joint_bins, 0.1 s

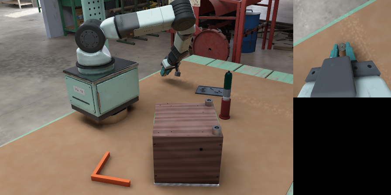R joints -42 77 48 101 -19 19 -83, -31 476 50, -62 21 -76, 32 95 0, 25. Camera 890 -694 634, -61 66 -45, 75 66 -4

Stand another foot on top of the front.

131 114 122 141 130 121 136 0
